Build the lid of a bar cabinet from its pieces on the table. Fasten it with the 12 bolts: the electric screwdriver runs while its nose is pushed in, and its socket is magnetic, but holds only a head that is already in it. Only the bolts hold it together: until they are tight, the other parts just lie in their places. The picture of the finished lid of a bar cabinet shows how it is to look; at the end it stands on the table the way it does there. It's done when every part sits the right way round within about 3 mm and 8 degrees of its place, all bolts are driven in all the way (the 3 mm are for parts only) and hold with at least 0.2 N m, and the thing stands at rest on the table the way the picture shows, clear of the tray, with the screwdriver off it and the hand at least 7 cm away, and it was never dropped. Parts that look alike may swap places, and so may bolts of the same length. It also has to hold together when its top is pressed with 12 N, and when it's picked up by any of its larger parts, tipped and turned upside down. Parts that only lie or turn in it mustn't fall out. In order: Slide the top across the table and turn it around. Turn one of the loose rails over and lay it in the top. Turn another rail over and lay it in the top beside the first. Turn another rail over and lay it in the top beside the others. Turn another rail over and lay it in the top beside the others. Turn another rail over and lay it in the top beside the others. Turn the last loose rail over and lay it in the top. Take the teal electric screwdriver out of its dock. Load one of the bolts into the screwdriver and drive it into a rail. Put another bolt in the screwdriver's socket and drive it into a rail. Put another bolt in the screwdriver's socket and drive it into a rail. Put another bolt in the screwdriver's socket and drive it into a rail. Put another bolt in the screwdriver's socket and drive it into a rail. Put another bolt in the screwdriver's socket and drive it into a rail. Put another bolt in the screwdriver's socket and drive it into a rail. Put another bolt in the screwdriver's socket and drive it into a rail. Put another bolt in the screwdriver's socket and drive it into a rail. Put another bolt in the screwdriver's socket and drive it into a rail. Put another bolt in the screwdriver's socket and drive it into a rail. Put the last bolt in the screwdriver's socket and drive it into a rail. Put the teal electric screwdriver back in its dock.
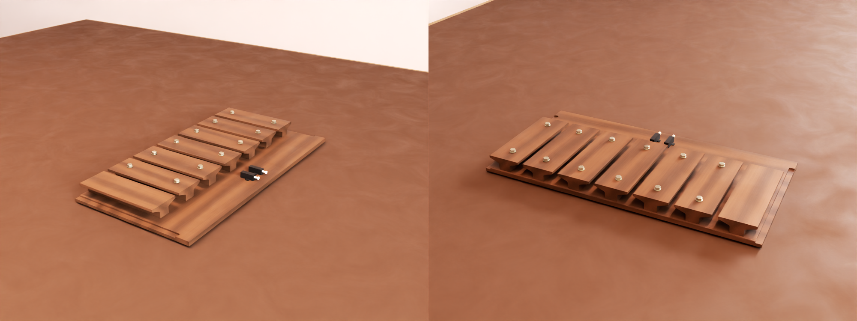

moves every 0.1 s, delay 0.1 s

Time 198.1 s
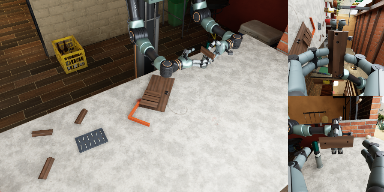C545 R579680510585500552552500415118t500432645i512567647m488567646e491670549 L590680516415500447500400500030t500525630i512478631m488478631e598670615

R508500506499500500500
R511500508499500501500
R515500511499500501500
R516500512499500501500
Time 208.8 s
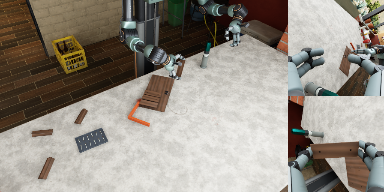C545 R551701506560571537464565433098t500440645i512555646m488555647e476672552 L630678541468552421427433486047t500533629i512468630m488469631e615671655

R471518500507528531500 L527495519508490467500
R471519499504529529500 L528495520509491469500
R471520497502531528500 L528496521511492471500
R471520497500532526500 L528496519510493476500
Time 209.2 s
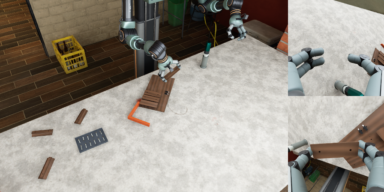C545 R539710505538590523418544463098t500440645i512555646m488555647e475674556 L642677549506567426408475470047t500533629i512468630m488469631e616670661

R470520497498532524500 L525497516508495482500
R468522497495533523500m500490500 L518498511506497488500
R469522497494530520500 L510499507504498494500
R472521498494525516500
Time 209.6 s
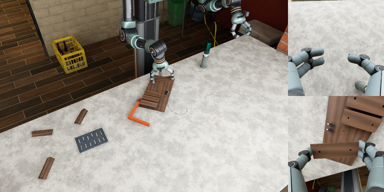C545 R524720503510599507401509511098t500440645i512555646m488555646e475677565 L652676555527571435407500462047t500533629i512468630m488469631e616670661

R477517497495518511500
R483512499496511507500
R489507499498506504500
hold
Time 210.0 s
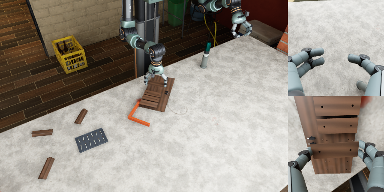C545 R516726502499600500404499529098t500440645i512555646m488555646e474678568 L653676555527571435408501462047t500533629i512468630m488469631e616670661

hold
hold
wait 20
R499501501499500500500
R498503501
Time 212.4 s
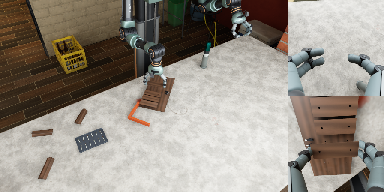C545 R516726502499600500404499530098t500440645i512555646m488555646e474678568 L653676555527571435407501462047t500533629i512468630m488469631e616670661

R498507501499500500500
R498511500498501500500
R499514500
R499515499
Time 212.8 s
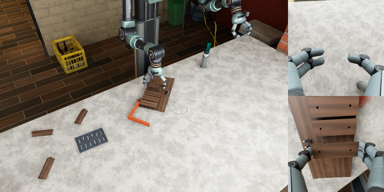C545 R516730502499600498405499530098t500440645i512555646m488555646e474678570 L653676555527571435407501462047t500533629i512468630m488469631e616670661

R499513499499500500500
R500508500
R500504501
hold
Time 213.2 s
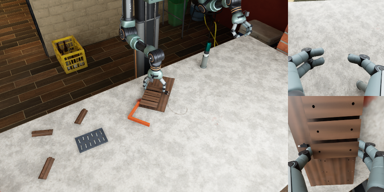C545 R516734502498600498405499530098t500440645i512555646m488555646e474678570 L653676555527571435407501462047t500533629i512468630m488469631e616670661

hold
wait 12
R499499500
R498499500500500501500
hold
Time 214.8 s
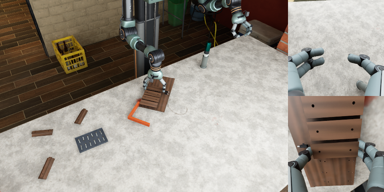C545 R515735502498600498405499530098t500440645i512555646m488555646e474678570 L653676555527571435407501462047t500533629i512468630m488469631e616670661

R499499501
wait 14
R499500501501500499500
R498500501
R498500501
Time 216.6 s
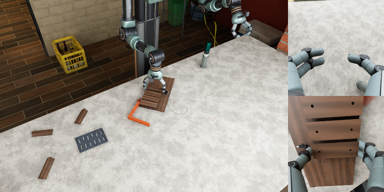C545 R515735502498600498405499530098t500440645i512555646m488555646e474678570 L653676555527571435407501462047t500533629i512468630m488469631e616670661

R498501501
R499501501
R499501501
R499501501t500514501m500490501
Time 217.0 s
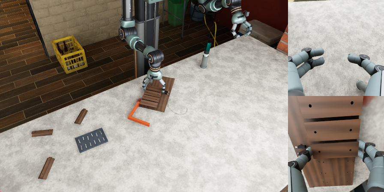C545 R515735502498600499405499530098t500440645i512555646m488555646e473678570 L653676555527571435407501462047t500533629i512468630m488469631e616670661

R499501501
hold
hold
hold
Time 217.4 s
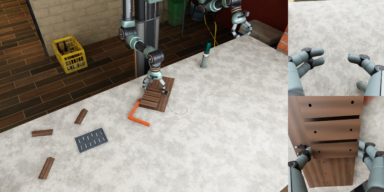C545 R515736502498600498405499530098t500440645i512555646m488555646e474678570 L653676555527571435407501462047t500533629i512468630m488469631e616670661

hold
R499500500
hold
hold
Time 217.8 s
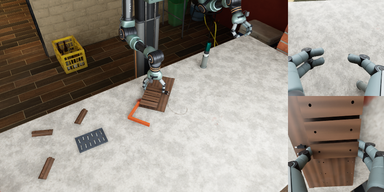C545 R515736502498600499405499530098t500440645i512555646m488555646e474678570 L653676555527571435408501462047t500533629i512468630m488469631e616670661

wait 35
Rt500507501i500495501m500495501
R499499501t500501500i500500501m500500501
Rt500498500i500502500m500501500
R499499500t500497500i500503500m500503500
R499498500t500496500i500504500m500504500
R500495500m500504500
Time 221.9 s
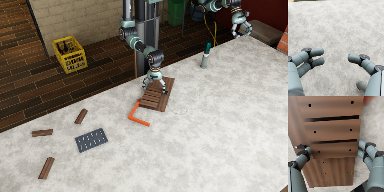C545 R515736502498600499405499530103t500437645i512557647m488557647e474678570 L653676555527571435407501462047t500533629i512468630m488469631e616670661

R500492501t500499500i500504500m500504500
R499488501t500502501i500502500m500502500
R499484501
R499481501t500502500
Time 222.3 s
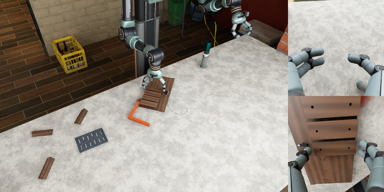C545 R515731502498600498405499530108t500436646i512561647m488561647e473678570 L653676555527571435407501462047t500533629i512468630m488469631e616670661

R500479500
R499478500
R499482500
hold
